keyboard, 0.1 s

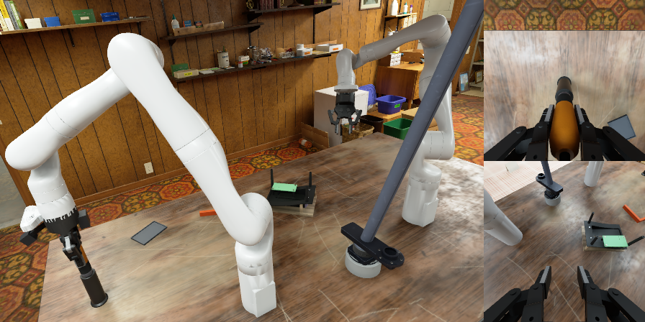R 376 447 1130, -19 78 -59, -95 0 31, 40. L -487 528 590, 0 100 0, -46 0 89, 30. Camera 708, -4 44 90, 100 9 0

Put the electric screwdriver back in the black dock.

L> x30
